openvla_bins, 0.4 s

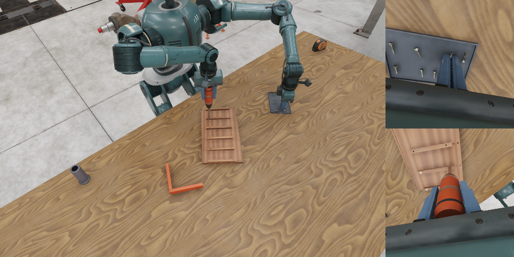R 69 -141 1013, 7 64 77, -100 9 1, 36. L 442 -111 1146, 7 64 76, -16 76 -62, 2. Base. Camera 851, -7 -64 -76

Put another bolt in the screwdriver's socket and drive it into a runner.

127 127 126 129 129 127 0 127 122 121 127 128 129 0 128 128 128
